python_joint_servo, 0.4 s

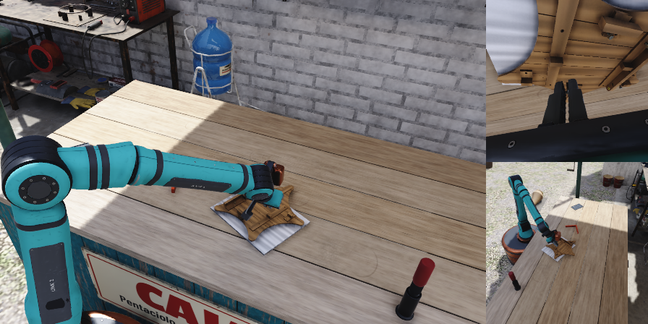R joints 39 3 114 31 41 -59, 640 -369 833, 54 1 -84, -1 100 0, 6. Base. Camera -267 -667 1732, 73 32 -61, 41 -91 2
arm.servo_j([0.678, 0.053, 1.987, 0.546, 0.714, -1.036])
arm.gripper.move(0.006)
base.move(0.000, 0.000, 0.000)

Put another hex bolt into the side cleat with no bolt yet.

arm.servo_j([0.762, 0.111, 1.985, 0.722, 0.622, -1.201])
arm.gripper.move(0.000)
